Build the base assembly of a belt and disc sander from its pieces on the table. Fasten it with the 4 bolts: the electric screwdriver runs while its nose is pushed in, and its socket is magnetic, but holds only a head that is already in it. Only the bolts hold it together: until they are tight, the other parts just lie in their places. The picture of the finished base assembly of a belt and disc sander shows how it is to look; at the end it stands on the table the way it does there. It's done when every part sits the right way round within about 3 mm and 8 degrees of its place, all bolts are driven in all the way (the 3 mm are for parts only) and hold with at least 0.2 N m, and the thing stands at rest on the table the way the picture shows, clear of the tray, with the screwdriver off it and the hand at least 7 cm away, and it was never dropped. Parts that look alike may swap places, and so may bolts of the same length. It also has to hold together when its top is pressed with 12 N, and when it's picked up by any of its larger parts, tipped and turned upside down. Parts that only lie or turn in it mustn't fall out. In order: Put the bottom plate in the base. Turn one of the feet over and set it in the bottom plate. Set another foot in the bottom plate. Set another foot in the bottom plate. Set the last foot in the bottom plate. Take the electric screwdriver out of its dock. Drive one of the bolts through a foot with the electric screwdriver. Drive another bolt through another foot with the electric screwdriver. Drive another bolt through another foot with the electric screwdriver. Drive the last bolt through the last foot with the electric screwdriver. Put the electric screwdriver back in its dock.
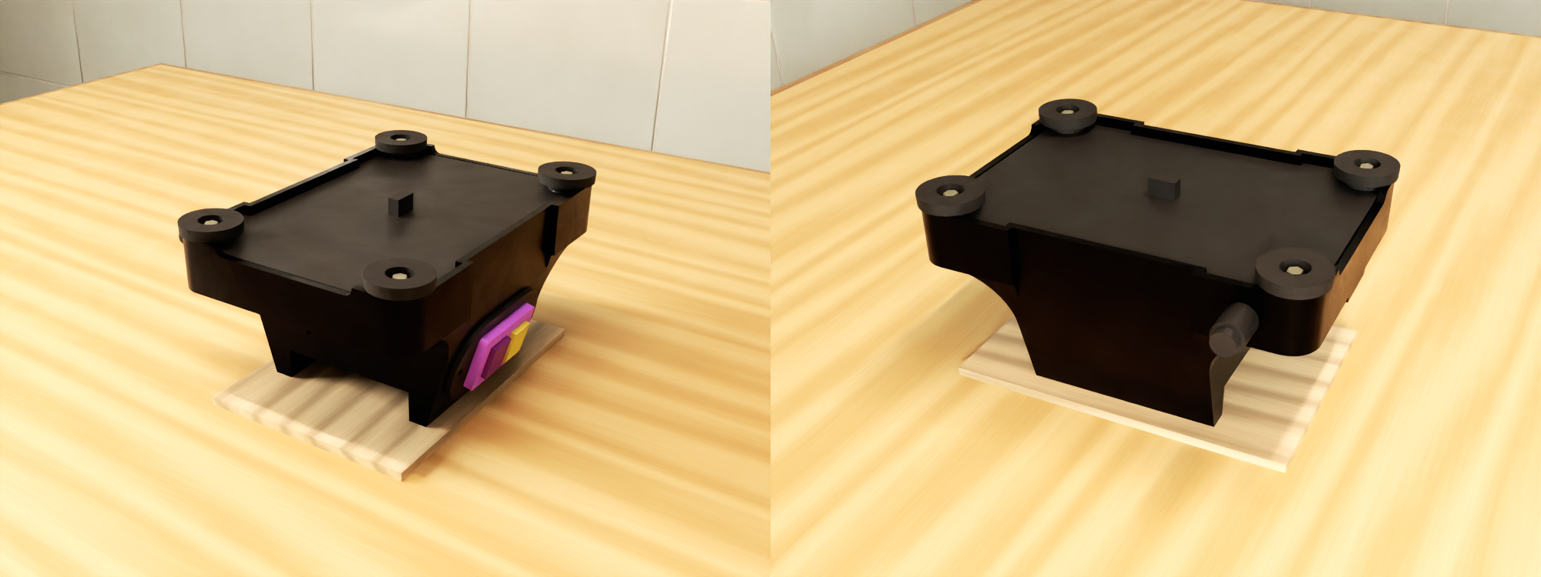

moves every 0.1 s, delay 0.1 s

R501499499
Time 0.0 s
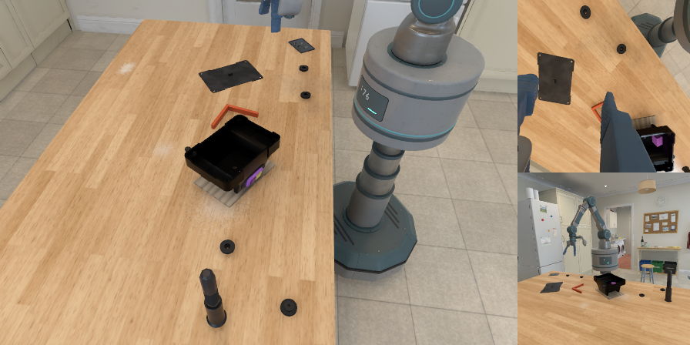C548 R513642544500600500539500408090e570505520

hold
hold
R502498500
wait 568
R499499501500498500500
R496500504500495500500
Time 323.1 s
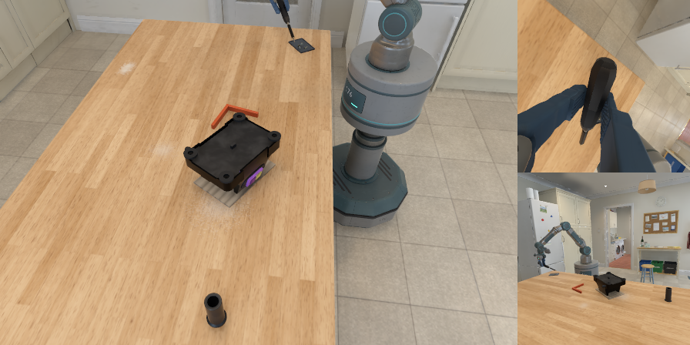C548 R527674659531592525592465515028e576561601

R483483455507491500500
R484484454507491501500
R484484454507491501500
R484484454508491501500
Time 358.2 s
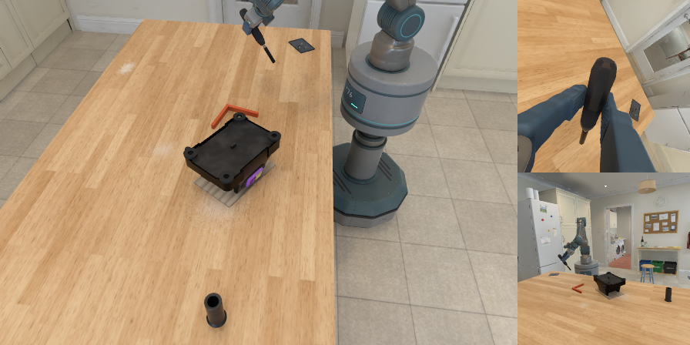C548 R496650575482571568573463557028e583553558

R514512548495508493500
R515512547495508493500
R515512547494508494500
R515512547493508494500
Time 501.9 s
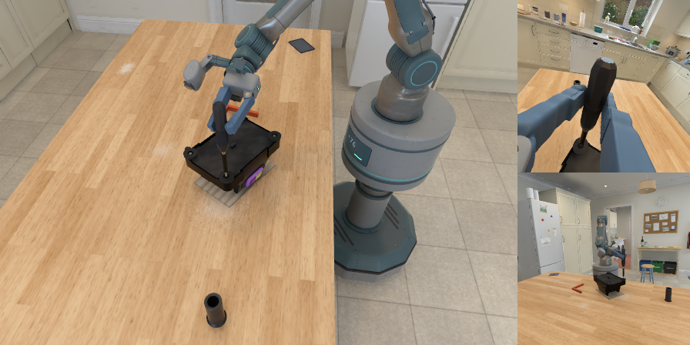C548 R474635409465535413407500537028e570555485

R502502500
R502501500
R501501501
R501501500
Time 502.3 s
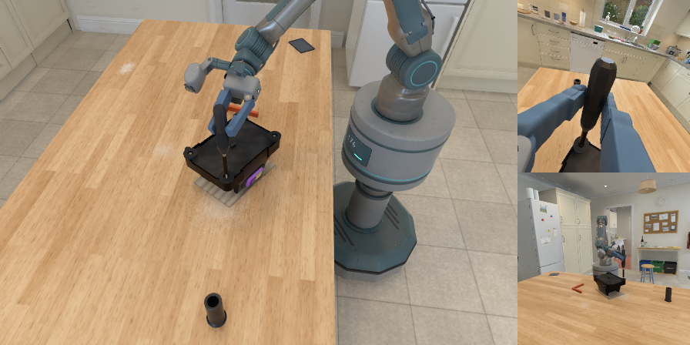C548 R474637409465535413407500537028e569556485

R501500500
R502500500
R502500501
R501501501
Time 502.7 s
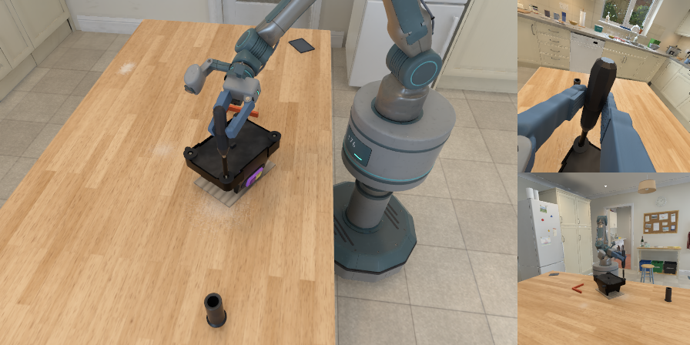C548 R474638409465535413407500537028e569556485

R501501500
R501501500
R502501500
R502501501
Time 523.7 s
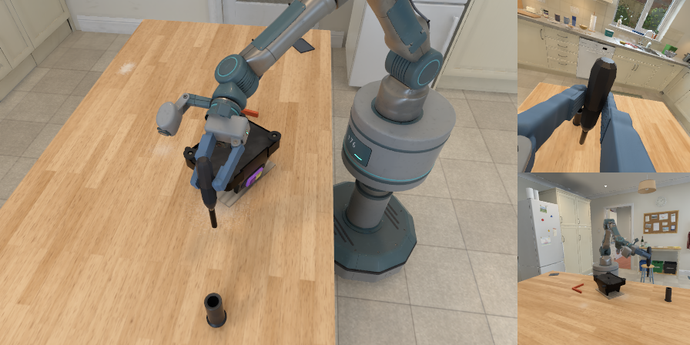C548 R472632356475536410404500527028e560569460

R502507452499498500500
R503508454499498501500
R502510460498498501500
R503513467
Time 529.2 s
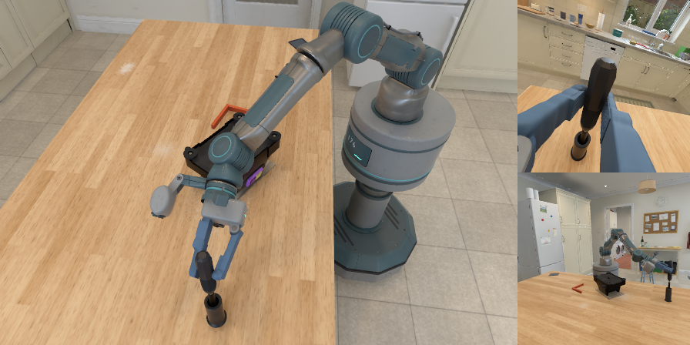C548 R473658326479535409403500522028e552592441

R501523502
R501520502
R501517502
R501513502
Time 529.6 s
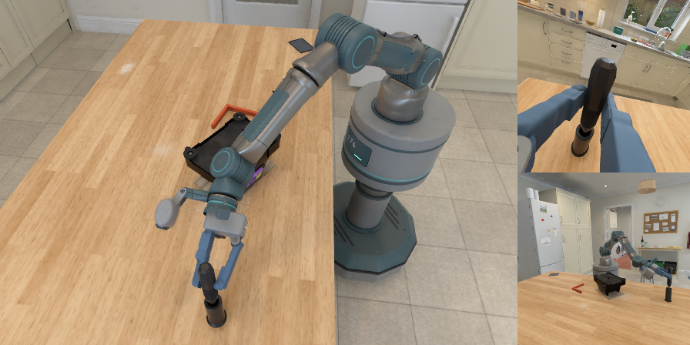C548 R473668326479535409403500522028e550597440

R501509502
R501505502
R501503502
R501501501
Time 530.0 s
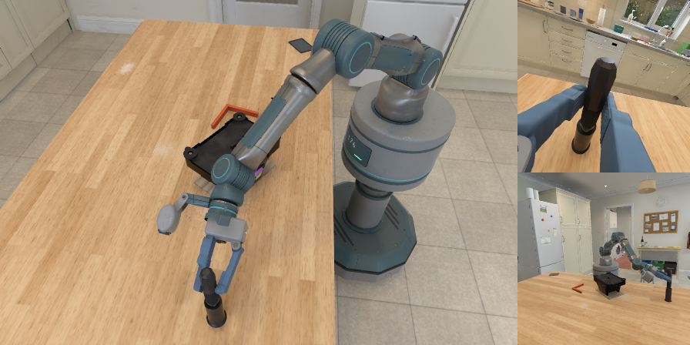C548 R473671326479535409403500522028e549599439

R501500501
hold
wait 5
R501498502500500500516
hold
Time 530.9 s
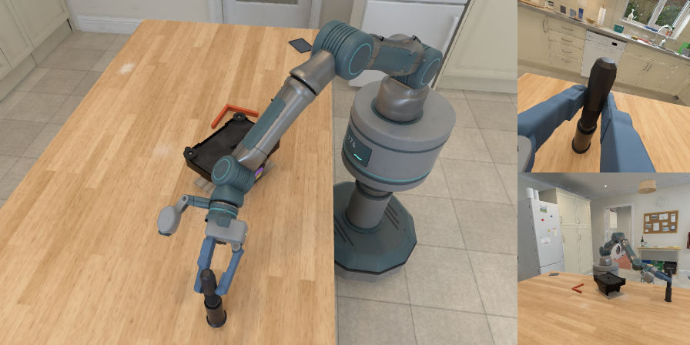C548 R473672326479535409403500522028e549600439

hold
hold
hold
R500499501
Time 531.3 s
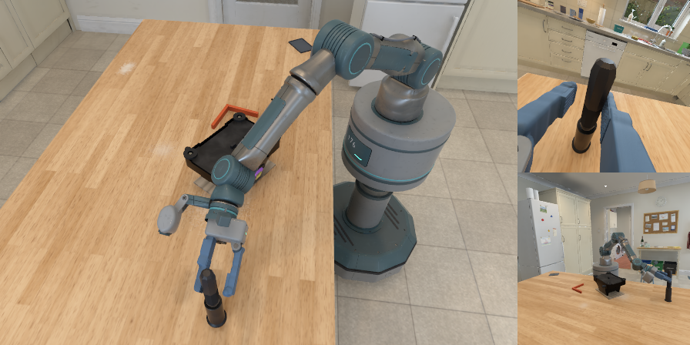C548 R473672327479535409403500522044e549600439

R499498502
R499497505
R500495509
R503493514
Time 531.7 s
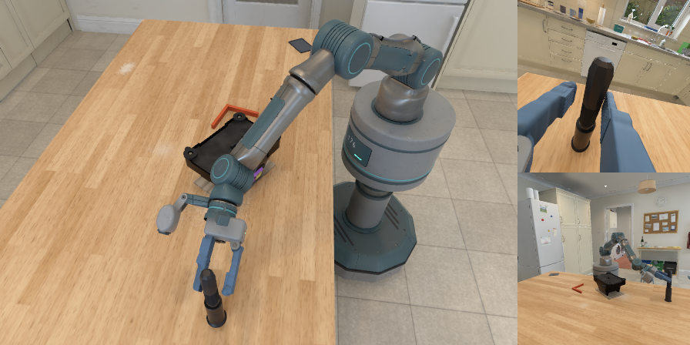C548 R472671328479535409403500522044e548599440

R505492518
R505490521
R505490521
R504489517
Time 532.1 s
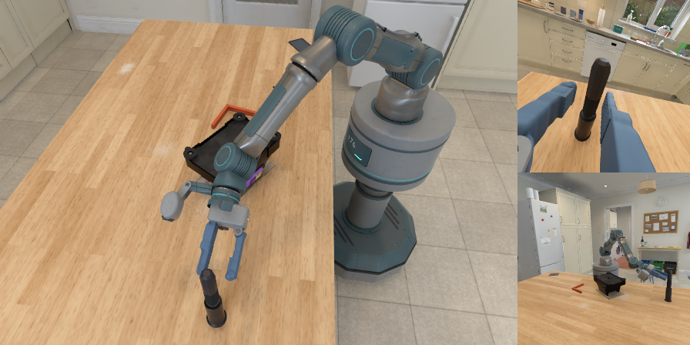C548 R474668336479534409403500523044e550592444

R504491513
R502494508
hold
hold
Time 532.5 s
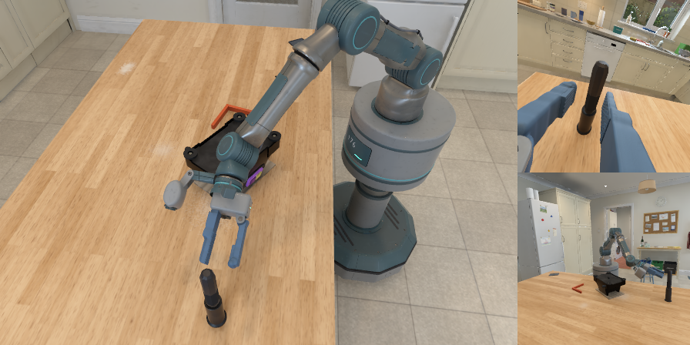C548 R475666339479535409403500522044e551589446

R501499501
hold
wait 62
R501496501
R501488501
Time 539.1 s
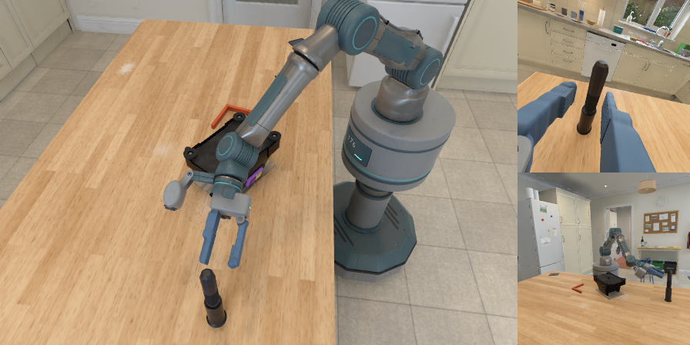C548 R475666339479535409403500522044e551588446

R501481501
R501486502
hold
hold
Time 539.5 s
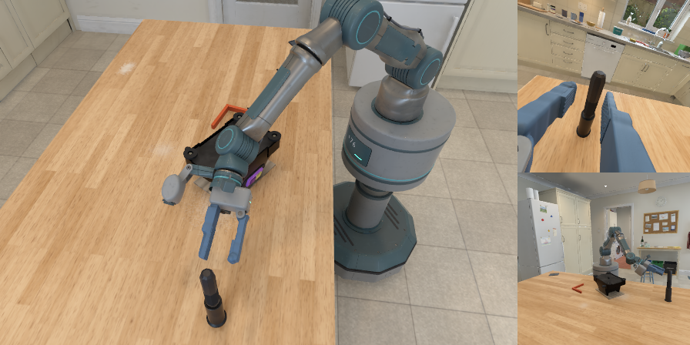C548 R475661339479535409403500522044e552586447

hold
hold
hold
hold
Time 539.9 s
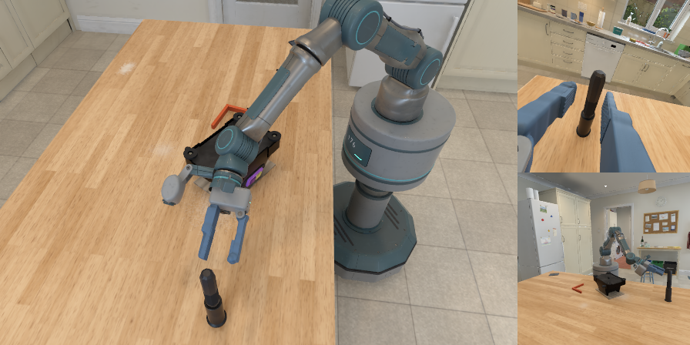C548 R475661339479535409403500522044e552586447

hold
hold
hold
hold
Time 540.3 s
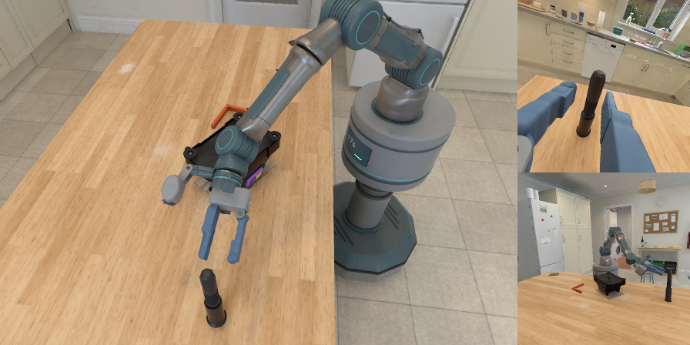C548 R475661339479535409403500522044e552586447

done
